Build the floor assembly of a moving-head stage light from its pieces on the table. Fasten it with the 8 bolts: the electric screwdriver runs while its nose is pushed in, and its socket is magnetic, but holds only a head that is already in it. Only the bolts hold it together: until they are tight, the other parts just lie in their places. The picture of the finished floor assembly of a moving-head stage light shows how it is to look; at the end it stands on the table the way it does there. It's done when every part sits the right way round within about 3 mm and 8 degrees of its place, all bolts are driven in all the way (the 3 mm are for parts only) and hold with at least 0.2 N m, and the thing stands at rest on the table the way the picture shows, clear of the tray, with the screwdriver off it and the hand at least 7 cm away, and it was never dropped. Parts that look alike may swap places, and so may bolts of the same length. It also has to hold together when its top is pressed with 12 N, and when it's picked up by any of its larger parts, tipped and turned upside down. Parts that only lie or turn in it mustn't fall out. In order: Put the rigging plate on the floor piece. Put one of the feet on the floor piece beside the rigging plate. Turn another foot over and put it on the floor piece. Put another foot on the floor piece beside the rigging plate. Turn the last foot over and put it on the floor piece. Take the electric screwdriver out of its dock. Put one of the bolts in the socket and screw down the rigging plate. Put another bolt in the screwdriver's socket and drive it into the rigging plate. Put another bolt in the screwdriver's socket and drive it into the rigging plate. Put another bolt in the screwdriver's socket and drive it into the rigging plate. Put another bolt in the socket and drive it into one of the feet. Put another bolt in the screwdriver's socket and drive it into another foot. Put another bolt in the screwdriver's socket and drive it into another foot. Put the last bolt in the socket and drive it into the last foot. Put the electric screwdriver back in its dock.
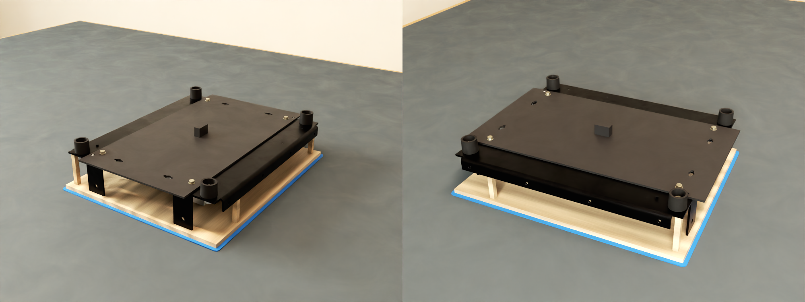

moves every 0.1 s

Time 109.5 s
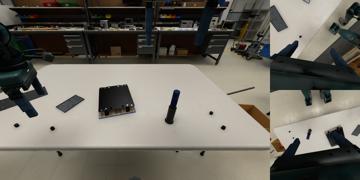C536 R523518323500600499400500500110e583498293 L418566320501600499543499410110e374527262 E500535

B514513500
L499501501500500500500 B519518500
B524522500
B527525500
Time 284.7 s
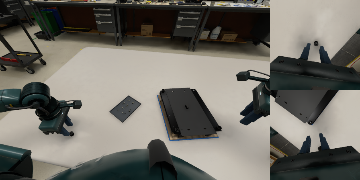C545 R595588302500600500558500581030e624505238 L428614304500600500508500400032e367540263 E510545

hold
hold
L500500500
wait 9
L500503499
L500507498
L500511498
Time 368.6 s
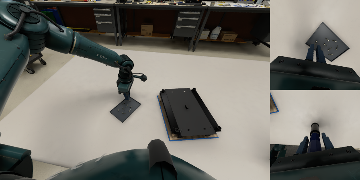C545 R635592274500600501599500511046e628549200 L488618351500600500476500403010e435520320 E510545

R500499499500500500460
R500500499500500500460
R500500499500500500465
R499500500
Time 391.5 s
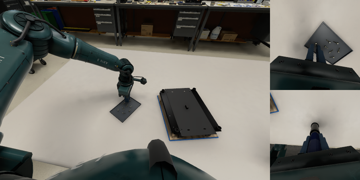C545 R635592274500600501599499511029e628550200 L488623351500600500475500403010e433525321 E510545

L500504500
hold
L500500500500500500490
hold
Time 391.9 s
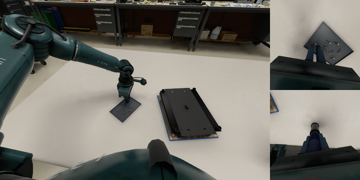C545 R635592274501600501599499511029e628550200 L488623351500600499475500403006e433526321 E510545

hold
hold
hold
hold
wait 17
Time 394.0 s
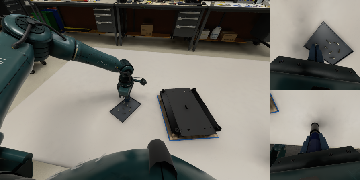C545 R635592274501600501599499511029e628550200 L488623351500600499475500403002e433526321 E510545

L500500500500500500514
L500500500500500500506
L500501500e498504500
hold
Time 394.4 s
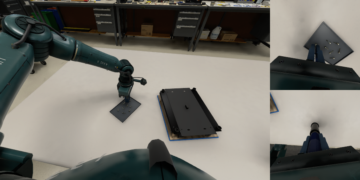C545 R635592274501600501599499511029e628550200 L488623351500600500475500403006e433527321 E510545

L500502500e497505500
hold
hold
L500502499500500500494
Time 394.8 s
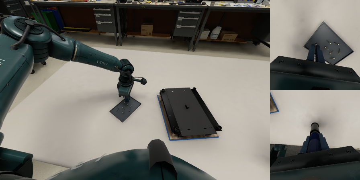C545 R635591274501600501599499511029e628550200 L488622351500600500475500403006e432527321 E510545

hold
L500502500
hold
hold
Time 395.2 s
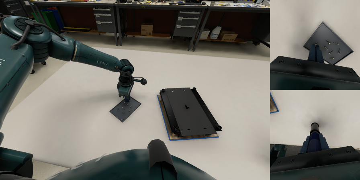C545 R635591274501600501599499511029e628550200 L488622351500600500475500403002e432526321 E510545

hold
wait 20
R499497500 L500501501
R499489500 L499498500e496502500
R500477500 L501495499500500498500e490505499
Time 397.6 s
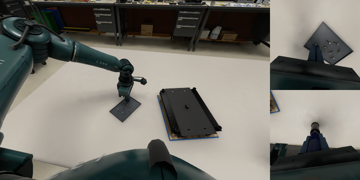C545 R634588274500600501599500511029e628549200 L488622351500600500475500403002e431527321 E510545

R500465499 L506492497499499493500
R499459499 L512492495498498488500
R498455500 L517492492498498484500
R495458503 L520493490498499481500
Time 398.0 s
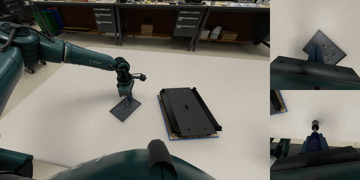C545 R634569274500600502599500511029e630546204 L494618348520598497477502403002e424529320 E510545

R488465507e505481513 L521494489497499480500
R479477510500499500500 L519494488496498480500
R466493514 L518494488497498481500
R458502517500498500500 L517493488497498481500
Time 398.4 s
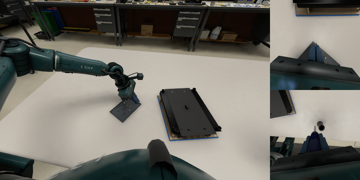C545 R625563278500600501599500512029e632540210 L502617343545589494480503402002e415536317 E510545

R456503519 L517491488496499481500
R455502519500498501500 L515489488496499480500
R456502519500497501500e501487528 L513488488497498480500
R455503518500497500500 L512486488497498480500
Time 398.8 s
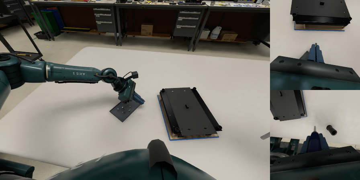C545 R603563288500600501599500516029e633532221 L510610337572569491484504401002e407544313 E510545

R454502517500498500500 L510484487496499481500
R453502517500498500500e496483537 L509482487496499481500
R454504518500497501500 L507483487496499481500
R454505519500497501500 L505482486496500480500
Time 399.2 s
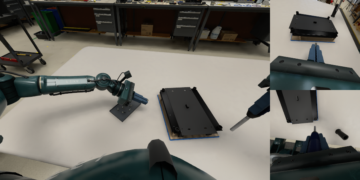C545 R583564296500600500598500520029e631524237 L513601332589545488486502401002e399555307 E510545

R456502518501497500500 L503482486496500481500
R455501518501497500500 L501484486496499482500
R453500520500497501500 L501487487497499485500
R452499521500497501500 L500492490498500488500
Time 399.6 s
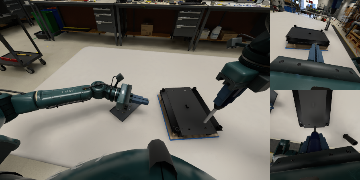C545 R562565304500600500597500525029e623517257 L514595326597521488487500401002e395567299 E510545

R453497521500497500500e471484543 L500498494498500492500
R455497520501497500500 L499502497499500495500
R457498519501498501500
R457497519500498501500
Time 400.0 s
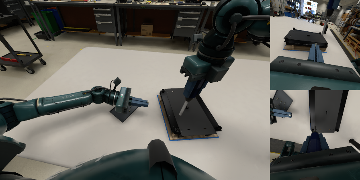C545 R543566313500600501596500528029e609514274 L514597325598515487487500401002e395573295 E510545

R456495520500497500500
R455492520e460490527 L500500500
R456489520501498500500
R460485518501498501500
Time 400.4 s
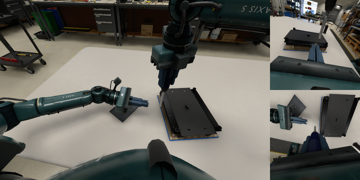C545 R523562321501600500595499532029e592510287 L514597325598515487487500401002e395573295 E510545

R465478513501498501500
R475478508
R488491503
R497503501500500500500
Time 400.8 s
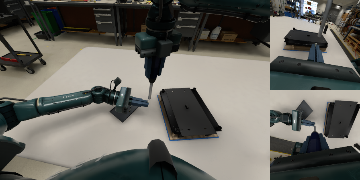C545 R514557324500600501594500533029e581507291 L514597325598515487487500401002e395573295 E510545

R501504500
R501501500
hold
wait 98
R499500500
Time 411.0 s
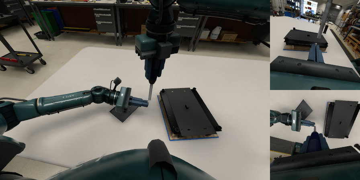C545 R514558324500600501594500533029e581508291 L514597325598515487487500401002e395573295 E510545

R498502501
R498505503
R498508503
R498509501
